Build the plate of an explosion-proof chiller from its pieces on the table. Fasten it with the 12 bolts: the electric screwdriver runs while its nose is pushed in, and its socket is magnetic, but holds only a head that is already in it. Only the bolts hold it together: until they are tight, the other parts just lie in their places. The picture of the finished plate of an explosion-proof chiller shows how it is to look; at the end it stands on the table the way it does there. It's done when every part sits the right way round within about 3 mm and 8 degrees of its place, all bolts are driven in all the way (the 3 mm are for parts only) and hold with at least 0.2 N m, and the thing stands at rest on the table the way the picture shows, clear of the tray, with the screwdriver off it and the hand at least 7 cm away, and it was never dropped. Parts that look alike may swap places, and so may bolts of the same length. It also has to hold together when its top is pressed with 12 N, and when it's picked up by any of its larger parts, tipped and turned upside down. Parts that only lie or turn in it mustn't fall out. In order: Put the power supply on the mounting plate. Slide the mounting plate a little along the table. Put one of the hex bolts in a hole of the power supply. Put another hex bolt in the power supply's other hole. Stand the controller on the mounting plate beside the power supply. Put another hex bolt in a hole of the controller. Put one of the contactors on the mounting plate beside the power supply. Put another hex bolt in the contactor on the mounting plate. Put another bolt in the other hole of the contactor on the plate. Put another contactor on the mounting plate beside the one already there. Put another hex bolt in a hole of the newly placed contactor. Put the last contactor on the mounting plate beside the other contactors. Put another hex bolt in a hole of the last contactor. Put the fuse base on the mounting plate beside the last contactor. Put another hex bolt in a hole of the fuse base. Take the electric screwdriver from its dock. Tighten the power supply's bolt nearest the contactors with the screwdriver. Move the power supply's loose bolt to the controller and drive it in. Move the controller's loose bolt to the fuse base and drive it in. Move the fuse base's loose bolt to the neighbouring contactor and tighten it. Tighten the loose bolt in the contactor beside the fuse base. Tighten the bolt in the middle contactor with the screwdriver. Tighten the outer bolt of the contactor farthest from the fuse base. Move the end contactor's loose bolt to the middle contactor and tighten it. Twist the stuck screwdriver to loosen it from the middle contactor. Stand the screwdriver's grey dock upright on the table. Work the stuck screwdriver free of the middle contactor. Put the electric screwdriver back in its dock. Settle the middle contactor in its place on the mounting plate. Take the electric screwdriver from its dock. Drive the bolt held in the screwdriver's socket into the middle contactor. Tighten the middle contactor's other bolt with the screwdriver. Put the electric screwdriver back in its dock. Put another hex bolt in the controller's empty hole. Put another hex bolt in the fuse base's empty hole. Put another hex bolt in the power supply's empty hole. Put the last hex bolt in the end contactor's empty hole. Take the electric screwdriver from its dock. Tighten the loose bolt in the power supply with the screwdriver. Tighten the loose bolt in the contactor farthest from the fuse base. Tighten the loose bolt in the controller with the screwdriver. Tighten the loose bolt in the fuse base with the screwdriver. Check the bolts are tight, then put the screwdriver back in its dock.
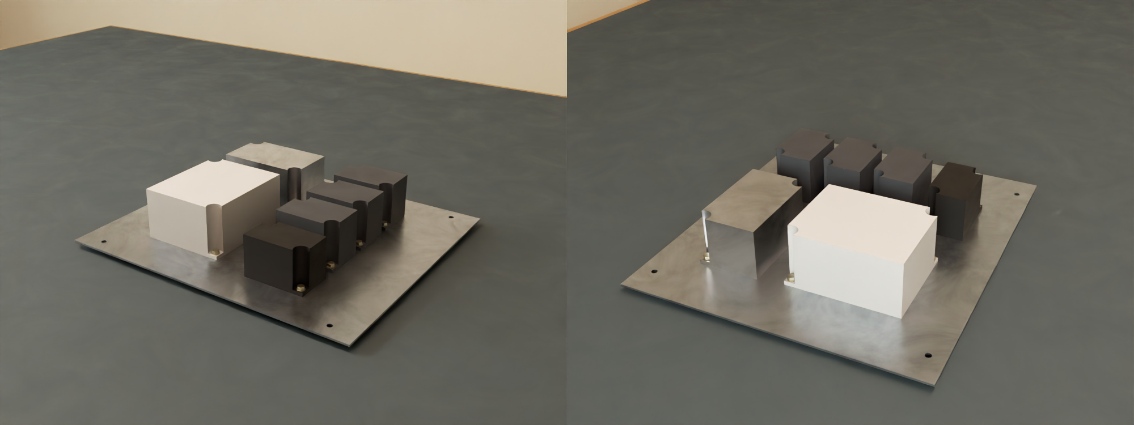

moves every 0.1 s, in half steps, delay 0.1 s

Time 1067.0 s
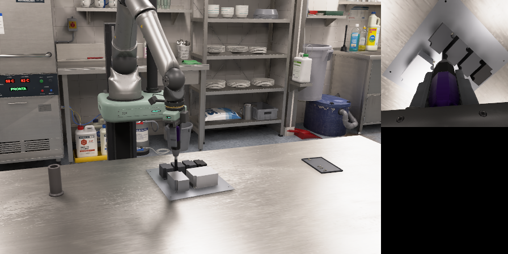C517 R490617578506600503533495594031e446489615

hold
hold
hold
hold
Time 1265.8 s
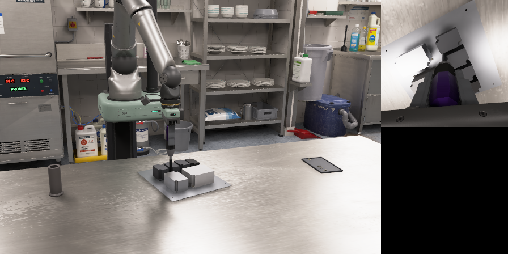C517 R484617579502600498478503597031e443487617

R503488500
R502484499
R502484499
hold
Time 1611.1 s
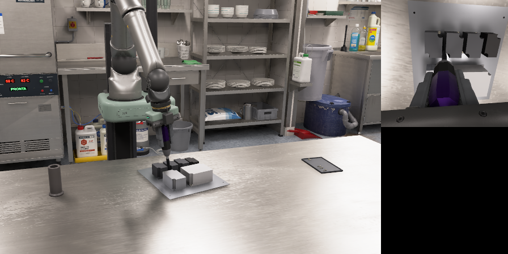C517 R482618577513599505577487562030e438488615

hold
hold
R493508501
R493506501
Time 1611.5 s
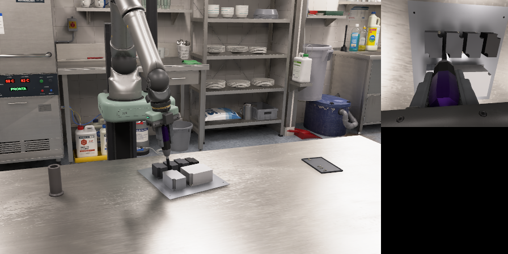C517 R482617577513599505577487562031e438488615

Re474510485
hold
hold
hold
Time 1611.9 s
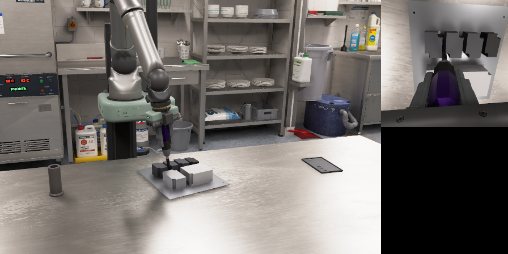C517 R482617577513599506577486562031e437488615

hold
hold
hold
hold
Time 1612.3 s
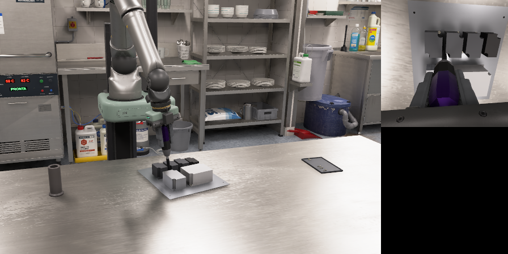C517 R482617577513599505577487562031e438488615

hold
hold
hold
hold
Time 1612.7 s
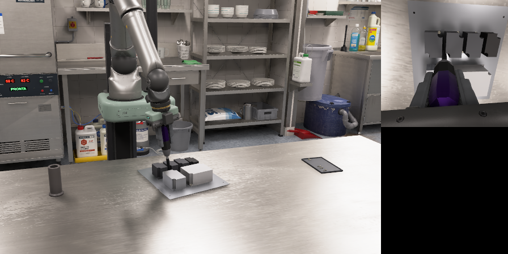C517 R482617577513599505577486562031e437488615

hold
R493508501
R493512501507500496500
R493514501
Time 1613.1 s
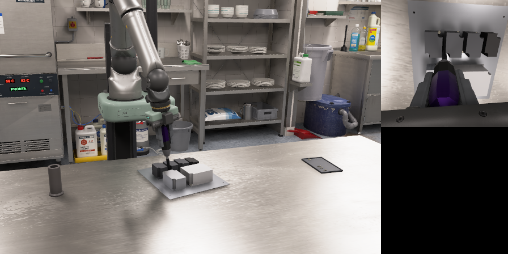C517 R482618577513599505577486562031e437488615

R490516501508500494500
hold
R491522502
R491524502509500495500
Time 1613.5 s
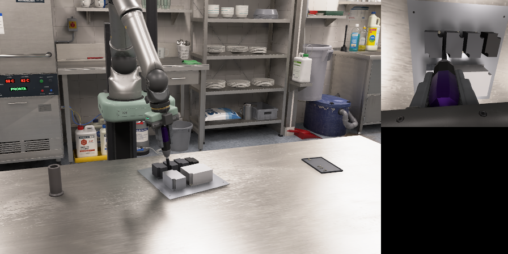C517 R482618577514599505577486562031e437488614

R490526501
R490530501
R490532501509500492500
R489534499
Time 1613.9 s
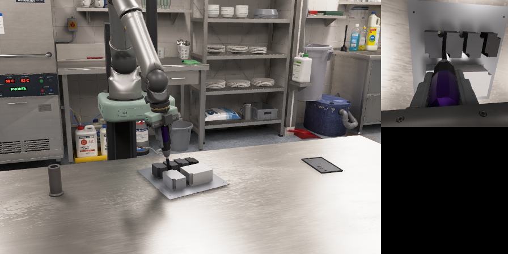C517 R482618577514599506577485562031e436489614

hold
R486534499511502491500
R486534499511502491500
R486534499511500491500
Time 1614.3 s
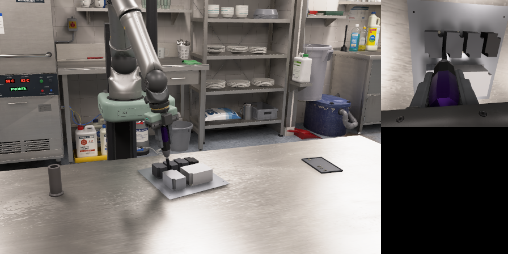C517 R481618577515599507577484562030e435489613

R490536501508500494500
hold
hold
hold
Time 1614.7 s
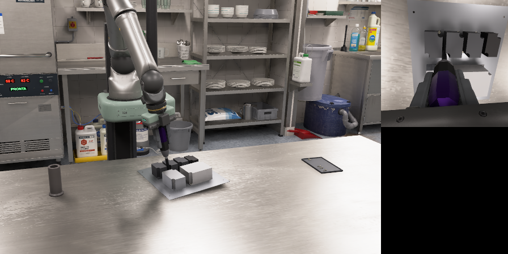C517 R480618576518598509576480562031e432490612

hold
R491536502
R493536504
hold
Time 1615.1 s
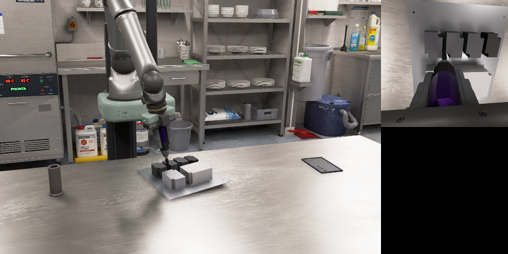C517 R480618576518598509576480562030e432490612

hold
hold
R493536504
R493534504
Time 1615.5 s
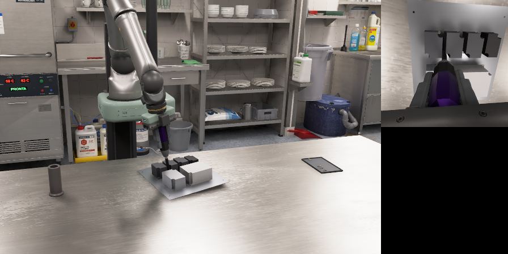C517 R480618576518598508576480562031e432490612

hold
hold
hold
hold
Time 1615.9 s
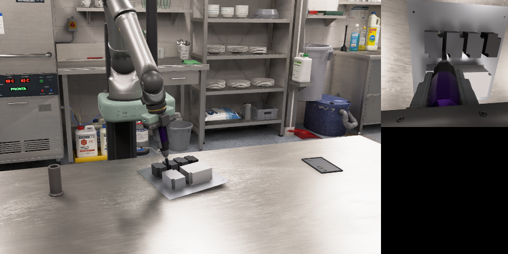C517 R480618576518598509576480562031e432490612

hold
hold
hold
R491532502509500495500
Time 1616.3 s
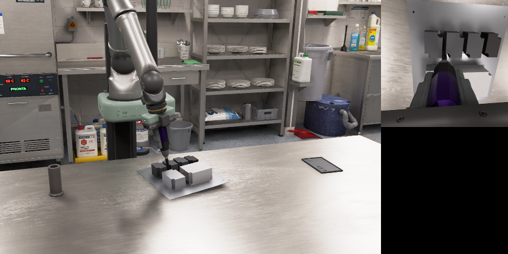C517 R480618576518598508576481562030e432490612

R490532501
R490534503508500494500
R490534503
hold
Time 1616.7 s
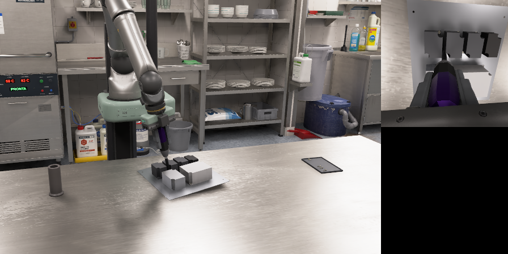C517 R480618576520598509576479561031e430491611

R491536505507500496500
R491536505
hold
hold
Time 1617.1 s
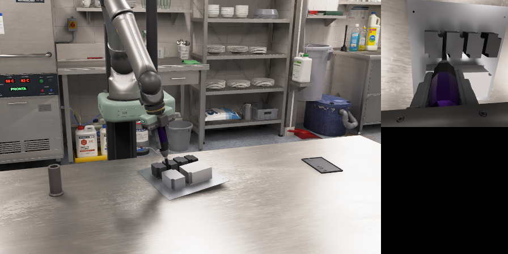C517 R480618576520597510576478561031e430491611

hold
hold
hold
hold
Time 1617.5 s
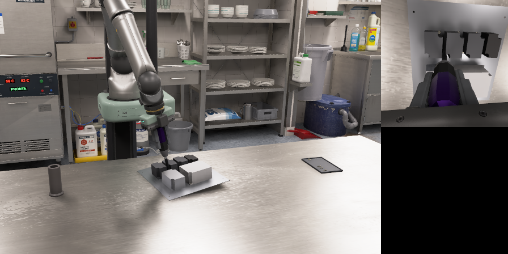C517 R480618576520597510576478561031e430491611

hold
R493534504506502495500
R493534504
hold
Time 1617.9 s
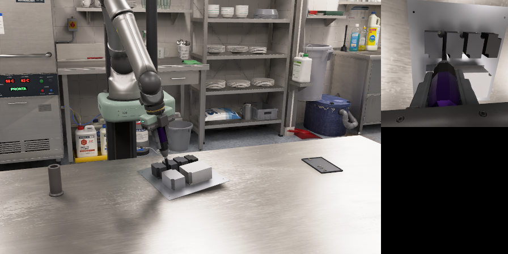C517 R480618576520597510576478561031e430491611

hold
hold
hold
hold
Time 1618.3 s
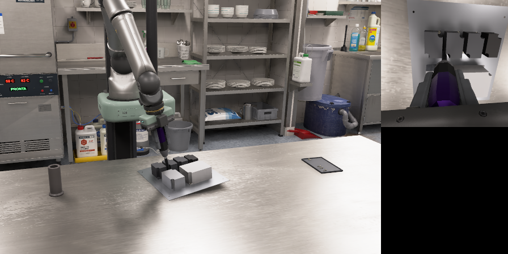C517 R479618575521597510576477561031e429491611

R502500499498500501500
hold
hold
hold
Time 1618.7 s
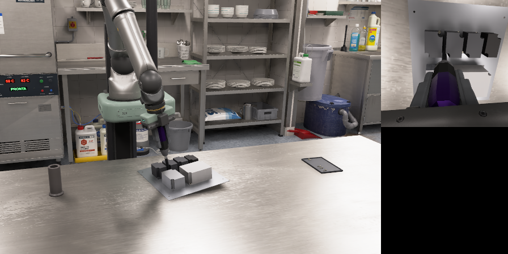C517 R480618576519598509576479561031e431490612

hold
hold
hold
hold
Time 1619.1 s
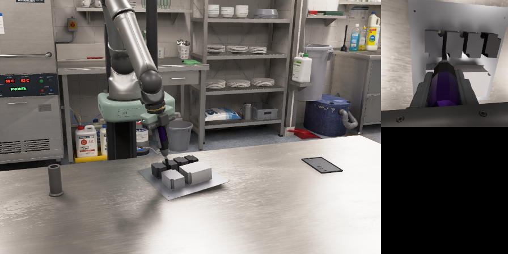C517 R480617575519598509576479561031e431490612

hold
hold
R496506498
R496506498505500496500
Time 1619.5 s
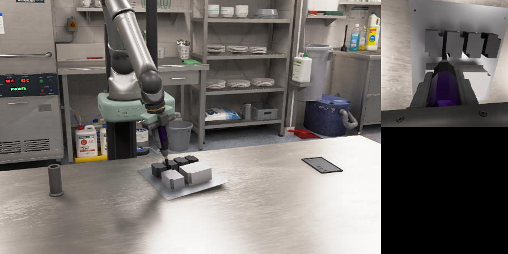C517 R480617575519598509576479561031e431490612

hold
hold
hold
hold
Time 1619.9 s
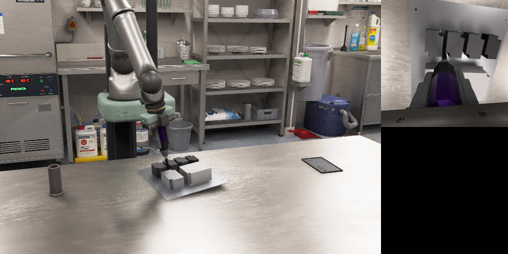C517 R480617575520598509575479563031e430490612

hold
hold
hold
hold
